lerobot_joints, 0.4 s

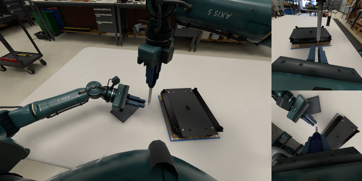R joints 104 13 -85 92 -75 98 20, 414 9 1014, -1 0 -100, 87 -50 0, 29. L joints 39 50 -58 107 -57 40 -81, 416 39 867, 6 -96 -28, -98 -1 -17, 10. Torso joints 323. Base. Head 10 45. Camera 110 14 1253, 70 12 -71, 17 -98 0
{"right_j1.pos": 104.5, "right_j2.pos": 12.9, "right_j3.pos": -84.7, "right_j4.pos": 91.9, "right_j5.pos": -75.3, "right_j6.pos": 97.8, "right_j7.pos": 20.3, "right_grip.pos": 26, "left_j1.pos": 39.4, "left_j2.pos": 49.5, "left_j3.pos": -58.3, "left_j4.pos": 107.5, "left_j5.pos": -56.9, "left_j6.pos": 40.5, "left_j7.pos": -81.1, "left_grip.pos": 9, "t1.pos": 322.7, "forward.pos": 0.0, "left.pos": 0.0, "turn_left.pos": 0.0, "pan.pos": 10.0, "tilt.pos": 45.0}

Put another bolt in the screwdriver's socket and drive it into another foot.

{"right_j1.pos": 103.9, "right_j2.pos": 18.3, "right_j3.pos": -84.1, "right_j4.pos": 96.9, "right_j5.pos": -75.6, "right_j6.pos": 97.9, "right_j7.pos": 17.1, "right_grip.pos": 0, "left_j1.pos": 50.6, "left_j2.pos": 48.3, "left_j3.pos": -66.2, "left_j4.pos": 107.6, "left_j5.pos": -76.8, "left_j6.pos": 46.6, "left_j7.pos": -82.0, "left_grip.pos": 9, "t1.pos": 322.8, "forward.pos": 0.0, "left.pos": 0.0, "turn_left.pos": 0.0, "pan.pos": 10.0, "tilt.pos": 45.0}
